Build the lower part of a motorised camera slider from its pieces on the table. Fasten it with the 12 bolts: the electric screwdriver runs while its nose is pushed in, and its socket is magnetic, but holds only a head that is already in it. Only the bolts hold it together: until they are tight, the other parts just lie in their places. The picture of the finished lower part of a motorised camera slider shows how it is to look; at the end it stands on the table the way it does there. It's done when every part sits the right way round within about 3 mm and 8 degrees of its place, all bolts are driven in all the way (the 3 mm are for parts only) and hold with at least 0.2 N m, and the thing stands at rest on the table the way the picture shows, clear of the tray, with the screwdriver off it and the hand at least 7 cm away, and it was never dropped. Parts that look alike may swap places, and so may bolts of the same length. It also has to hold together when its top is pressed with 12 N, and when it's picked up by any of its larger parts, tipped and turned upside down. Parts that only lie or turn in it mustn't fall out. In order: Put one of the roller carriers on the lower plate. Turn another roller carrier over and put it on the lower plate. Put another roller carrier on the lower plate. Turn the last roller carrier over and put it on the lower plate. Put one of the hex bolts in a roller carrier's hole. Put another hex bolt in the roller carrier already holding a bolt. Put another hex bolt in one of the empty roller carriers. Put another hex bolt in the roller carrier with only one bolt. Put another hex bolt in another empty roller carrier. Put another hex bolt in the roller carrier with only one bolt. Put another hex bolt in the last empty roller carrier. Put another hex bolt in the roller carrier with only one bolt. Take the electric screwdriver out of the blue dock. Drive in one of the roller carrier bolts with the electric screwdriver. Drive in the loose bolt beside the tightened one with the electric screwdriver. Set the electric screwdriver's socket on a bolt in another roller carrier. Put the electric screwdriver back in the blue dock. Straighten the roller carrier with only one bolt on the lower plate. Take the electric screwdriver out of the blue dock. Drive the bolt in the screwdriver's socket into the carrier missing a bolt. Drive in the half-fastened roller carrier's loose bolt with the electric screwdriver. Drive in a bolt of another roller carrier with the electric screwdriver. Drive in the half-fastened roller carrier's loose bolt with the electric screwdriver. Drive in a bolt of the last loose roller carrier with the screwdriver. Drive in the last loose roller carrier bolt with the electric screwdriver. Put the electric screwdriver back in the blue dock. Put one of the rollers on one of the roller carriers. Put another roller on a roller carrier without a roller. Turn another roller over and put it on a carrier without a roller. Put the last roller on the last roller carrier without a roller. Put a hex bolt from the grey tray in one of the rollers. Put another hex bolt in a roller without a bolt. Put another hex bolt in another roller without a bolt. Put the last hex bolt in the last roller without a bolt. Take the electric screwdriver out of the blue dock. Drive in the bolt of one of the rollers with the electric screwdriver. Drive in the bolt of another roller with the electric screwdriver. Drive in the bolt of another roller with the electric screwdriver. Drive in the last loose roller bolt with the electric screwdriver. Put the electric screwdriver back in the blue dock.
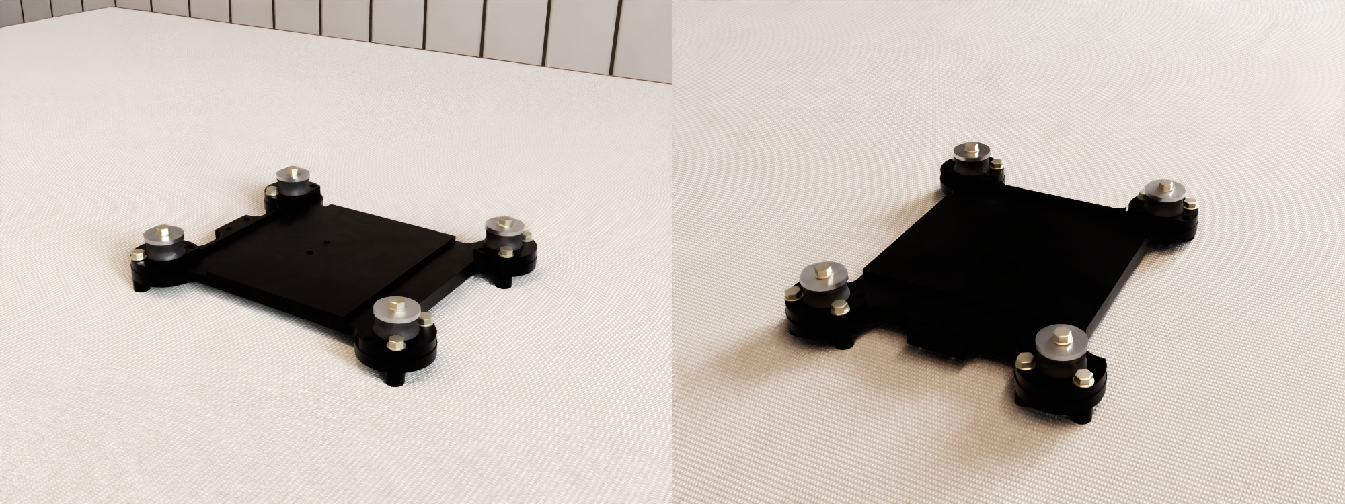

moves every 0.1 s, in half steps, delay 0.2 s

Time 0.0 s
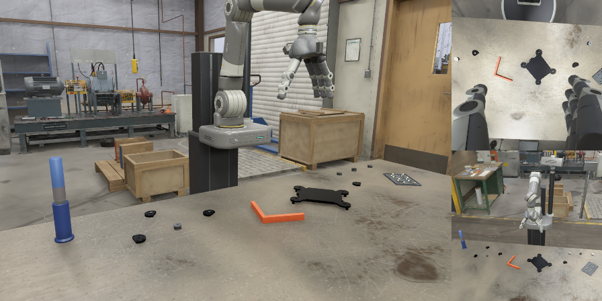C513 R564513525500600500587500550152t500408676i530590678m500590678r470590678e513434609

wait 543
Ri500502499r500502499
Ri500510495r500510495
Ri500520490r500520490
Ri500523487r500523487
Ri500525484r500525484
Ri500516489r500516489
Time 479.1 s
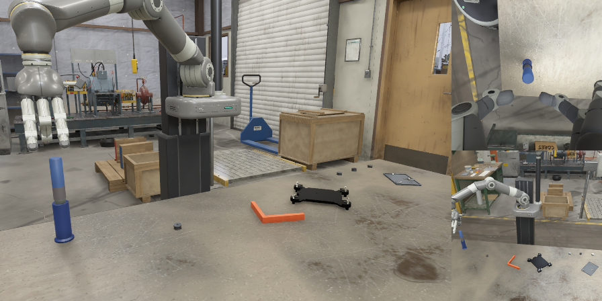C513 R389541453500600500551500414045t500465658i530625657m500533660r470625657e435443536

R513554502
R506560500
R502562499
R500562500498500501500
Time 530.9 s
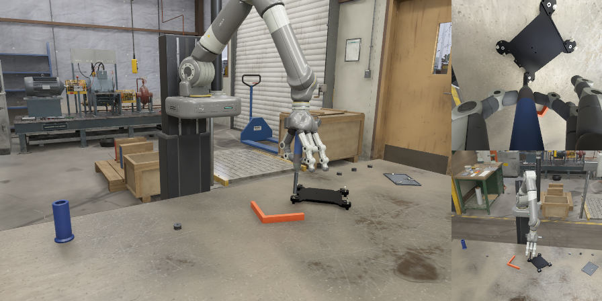C513 R562572526497599488551491415023t500474657i530595677m500520660r470595676e523423574

hold
R498500501
R498496501
R497496497506498498500t500515493
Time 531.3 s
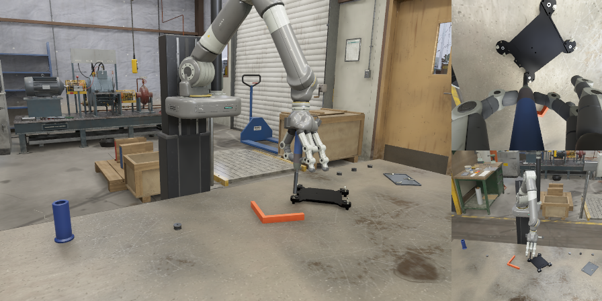C513 R562572526497599488551491415023t500474657i530595677m500520660r470595676e523423574

R495496491509498495500
R492496488510500497500
R495496488510502497500
R495496488509500495500
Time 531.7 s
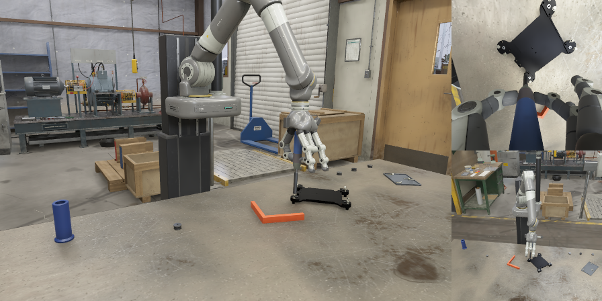C513 R562572525499600492552494415023t500474657i530595677m500520660r470595676e520423571

R495498488509500495500
R496498493507500496500
hold
hold
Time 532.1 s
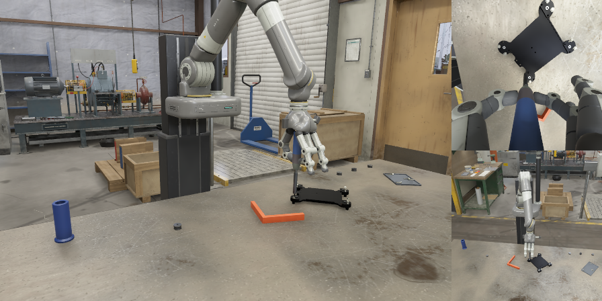C513 R561572523503600499552498414023t500474657i530595677m500520660r470595676e515424564

hold
hold
hold
hold
hold
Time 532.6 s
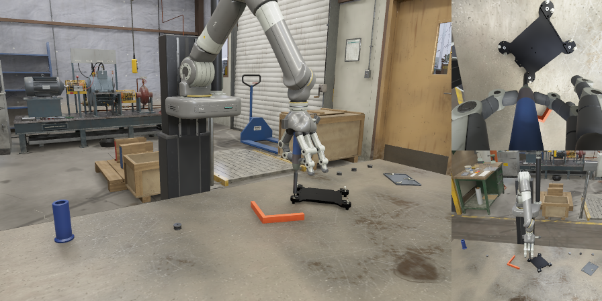C513 R561572523503600500552498414023t500474657i530595677m500520660r470595676e515424564

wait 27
R498502501
R498508501
R498510501
R498510501
hold
